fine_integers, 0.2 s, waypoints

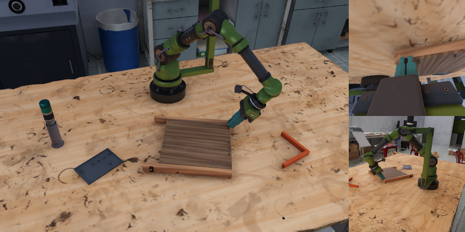R 333 168 42, -23 -53 -82, 92 -40 0, 6. Camera 1163 -335 857, -74 23 -64, 30 95 0
33346,16823,4206,22742,14866,-7176,612

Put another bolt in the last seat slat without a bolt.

33345,16829,4016,22739,14864,-7174,2112
